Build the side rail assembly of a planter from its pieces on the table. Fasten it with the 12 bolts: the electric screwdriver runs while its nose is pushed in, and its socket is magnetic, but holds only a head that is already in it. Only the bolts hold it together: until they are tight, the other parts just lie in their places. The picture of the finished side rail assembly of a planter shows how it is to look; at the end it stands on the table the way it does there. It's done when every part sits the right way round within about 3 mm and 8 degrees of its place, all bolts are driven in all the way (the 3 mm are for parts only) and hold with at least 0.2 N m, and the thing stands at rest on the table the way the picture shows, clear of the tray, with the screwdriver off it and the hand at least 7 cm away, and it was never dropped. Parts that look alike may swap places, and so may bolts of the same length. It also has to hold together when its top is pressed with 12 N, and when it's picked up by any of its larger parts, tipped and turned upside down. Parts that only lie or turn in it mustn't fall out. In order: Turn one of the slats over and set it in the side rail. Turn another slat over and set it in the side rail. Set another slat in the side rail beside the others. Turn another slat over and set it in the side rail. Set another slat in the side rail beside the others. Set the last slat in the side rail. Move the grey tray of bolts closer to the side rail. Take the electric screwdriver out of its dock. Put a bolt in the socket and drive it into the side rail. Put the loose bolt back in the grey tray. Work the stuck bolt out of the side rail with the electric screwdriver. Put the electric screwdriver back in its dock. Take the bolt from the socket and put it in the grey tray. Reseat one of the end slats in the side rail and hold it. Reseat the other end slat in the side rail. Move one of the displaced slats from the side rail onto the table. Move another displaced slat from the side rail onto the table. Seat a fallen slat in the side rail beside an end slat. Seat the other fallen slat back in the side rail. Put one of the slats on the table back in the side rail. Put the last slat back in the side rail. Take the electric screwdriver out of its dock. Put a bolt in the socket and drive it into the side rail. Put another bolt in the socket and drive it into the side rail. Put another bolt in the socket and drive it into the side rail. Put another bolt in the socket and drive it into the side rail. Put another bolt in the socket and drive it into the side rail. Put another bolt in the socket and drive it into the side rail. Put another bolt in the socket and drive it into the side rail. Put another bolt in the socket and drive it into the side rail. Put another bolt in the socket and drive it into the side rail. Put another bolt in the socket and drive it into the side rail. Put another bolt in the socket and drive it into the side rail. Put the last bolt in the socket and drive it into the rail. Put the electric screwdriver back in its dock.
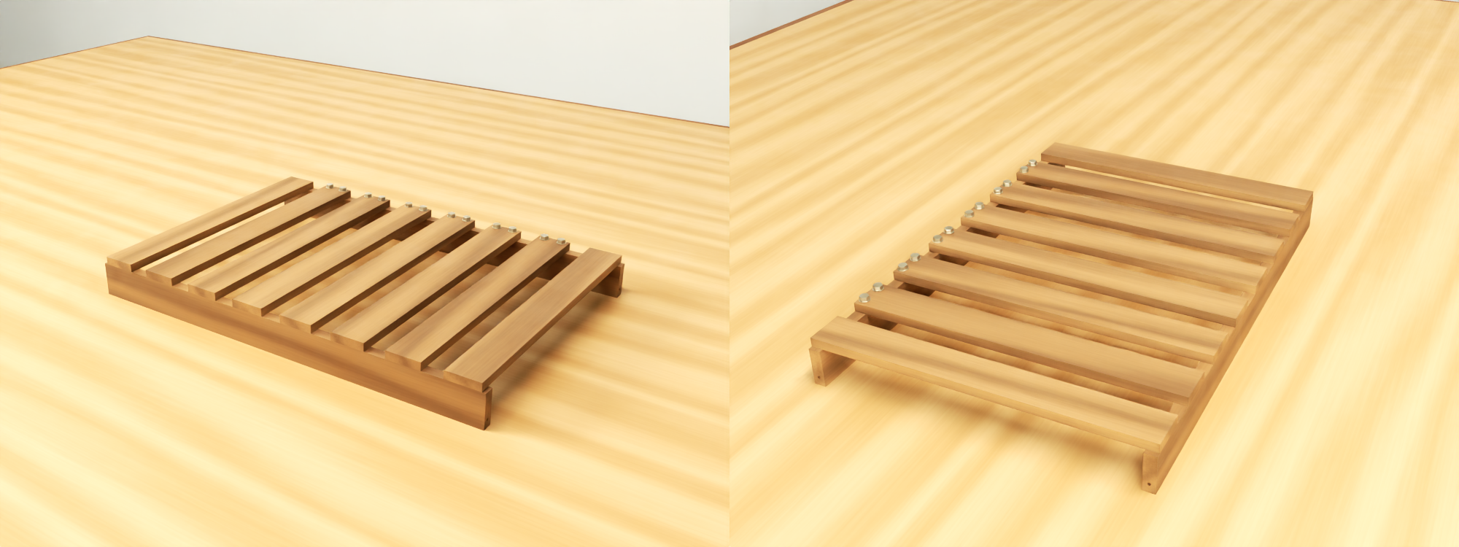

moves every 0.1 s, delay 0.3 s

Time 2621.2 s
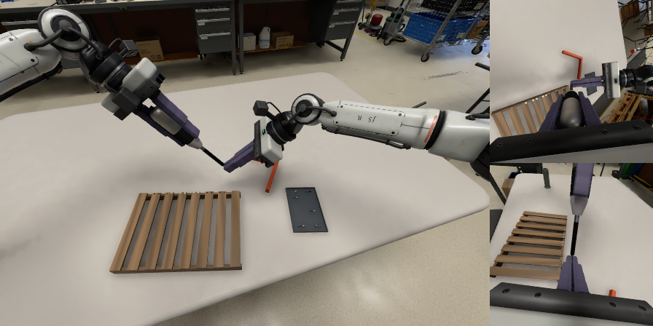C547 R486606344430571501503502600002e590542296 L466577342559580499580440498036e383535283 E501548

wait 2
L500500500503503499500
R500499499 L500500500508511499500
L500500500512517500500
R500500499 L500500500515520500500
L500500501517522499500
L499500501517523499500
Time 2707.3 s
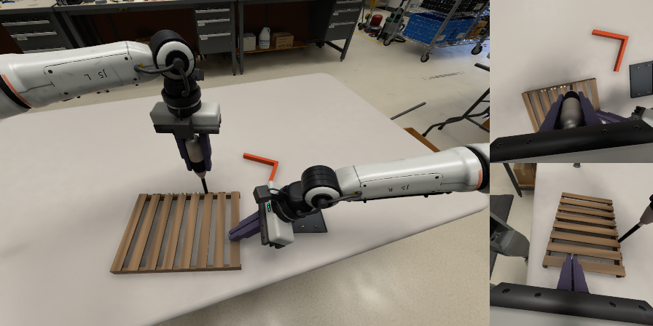C547 R491624302437578498498501600002e600541291 L469595335501600498600499497036e405528298 E501548

hold
hold
hold
hold
hold
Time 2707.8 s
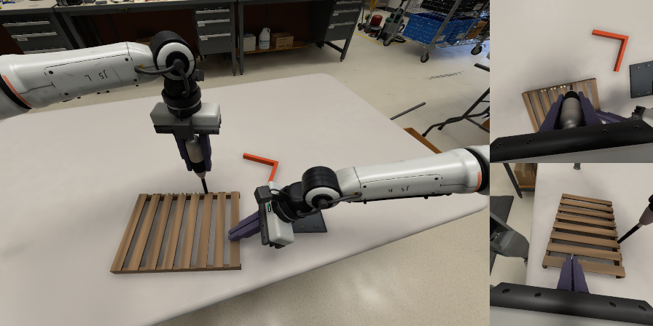C547 R491624302436577498497501600002e600542291 L469596335501600498600499498036e404528298 E501548

hold
L500505501
hold
hold
L500504500
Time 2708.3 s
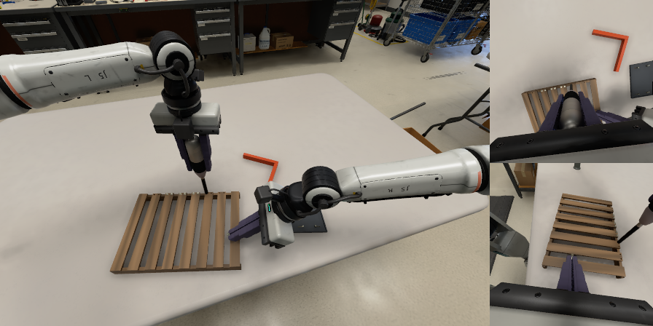C547 R491624302437577498497501600002e600542291 L469596335501600498600499497036e404528298 E501548

hold
hold
hold
hold
L500505500
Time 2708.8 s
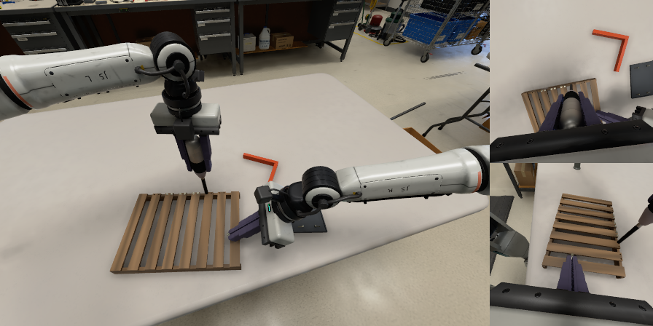C547 R491624302437577498497501600002e600542291 L469596335501600498600499497036e404528298 E501548

hold
L500505500
L500505501
L500506501
hold
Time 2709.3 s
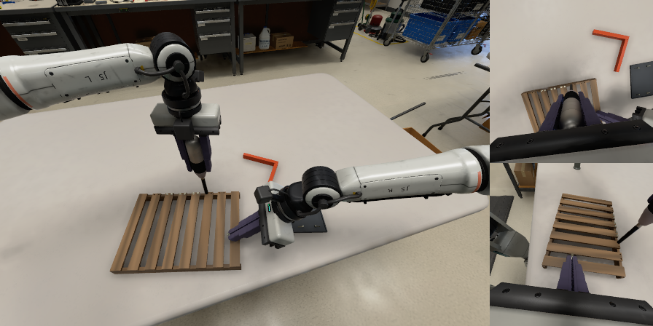C547 R491624302437577498497501600002e600542291 L469596335501600498600499498036e404529298 E501548

hold
hold
hold
hold
hold
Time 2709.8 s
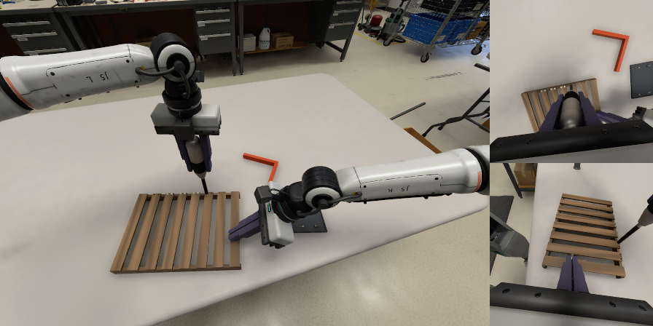C547 R491624302437577498497501600002e600542291 L469596335501600498600499498036e405529299 E501548

hold
hold
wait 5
L500503500
L500500500
L499499500500500498500
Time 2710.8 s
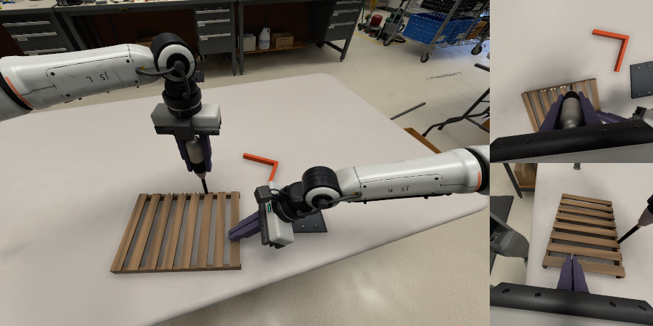C547 R491624302437577498497501600002e600542291 L469596335501600498600499497036e405529299 E501548

L497499501499500497500
L494500501499500494500
L492500500499500492500
L493500500500500493500
hold
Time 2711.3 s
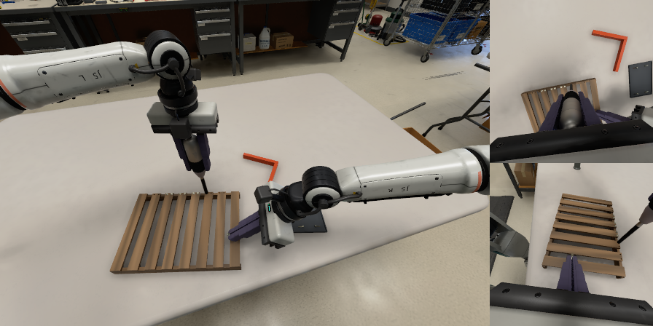C547 R491624302436577498497501600002e600542291 L468595335504600498600496498036e403529298 E501548

hold
hold
hold
hold
hold
